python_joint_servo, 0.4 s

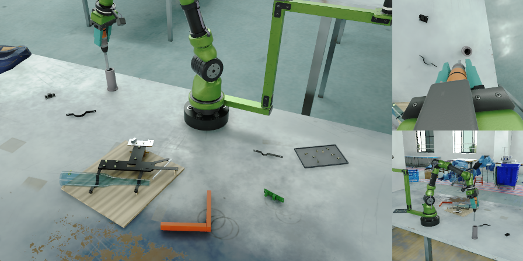R joints 36 12 -60 102 -5 62 -21, 0 -435 239, -3 -31 -95, -100 9 1, 35. Camera 1054 430 787, -73 -33 -60, -41 91 0
arm.servo_j([0.636, 0.212, -1.042, 1.786, -0.081, 1.089, -0.372])
arm.gripper.move(0.035)

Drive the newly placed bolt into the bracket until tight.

arm.servo_j([0.271, -0.041, -1.016, 1.933, -0.490, 1.100, 0.190])
arm.gripper.move(0.000)
